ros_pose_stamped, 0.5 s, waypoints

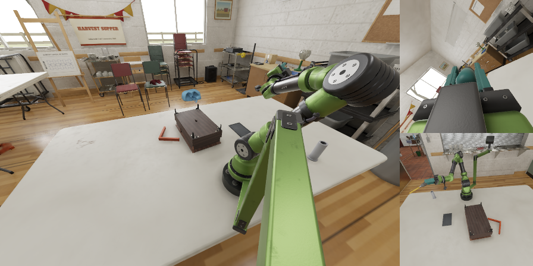R -67 -402 407, -23 -95 19, -73 4 -69, 39. Camera 16 421 561, 33 -73 -60, -91 -41 0
pose: {position: {x: -0.0668, y: -0.4021, z: 0.4074}, orientation: {x: 0.176, y: -0.613, z: 0.669, w: 0.382}}
gripper: {position: 0.0387}

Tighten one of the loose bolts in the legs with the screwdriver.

pose: {position: {x: 0.0586, y: -0.4180, z: 0.4099}, orientation: {x: 0.399, y: -0.540, z: 0.702, w: 0.238}}
gripper: {position: 0.0000}
